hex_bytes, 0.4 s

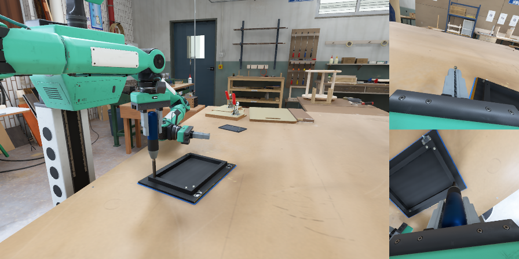R -132 204 698, 0 100 0, -78 0 -63, 34. L 55 308 966, 98 6 -19, -19 -1 -98, 2. Base. Camera 391, 0 28 96, 100 0 0

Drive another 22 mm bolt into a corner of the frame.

8017FF80F800800800FF880B81E7F880281E809FFF800800800
